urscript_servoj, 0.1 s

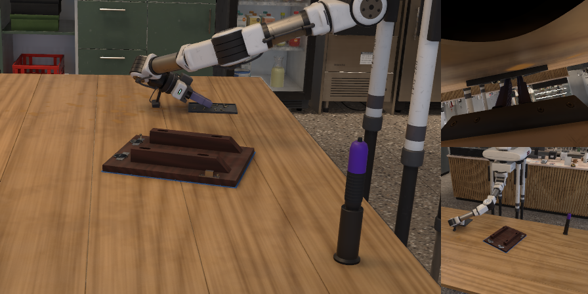R joints -5 72 101 58 48 106 122, 602 -280 18, -88 -6 -47, 7 -100 0, 13. Torso joints 642. Base. Camera 886 1872 591, -14 -94 -31, -99 14 5
servoj([-0.0907, 1.2500, 1.7605, 1.0090, 0.8340, 1.8427, 2.1228])
rq_move(225)
set_torso([0.642])
set_base([0.000, 0.000, 0.0000])

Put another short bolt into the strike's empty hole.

rq_move(255)
set_base([0.000, 0.000, 0.0004])
